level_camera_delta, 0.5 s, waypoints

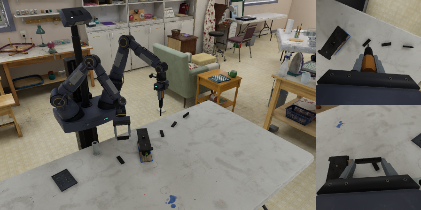R -214 913 1198, 14 71 -69, -98 0 -19, 74. L 31 778 1473, 0 100 0, 63 0 78, 28. Base. Camera 1081, 1 50 87, 100 -1 0

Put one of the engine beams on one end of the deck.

R502500502500500500487 L502500502500500500472 B450623499
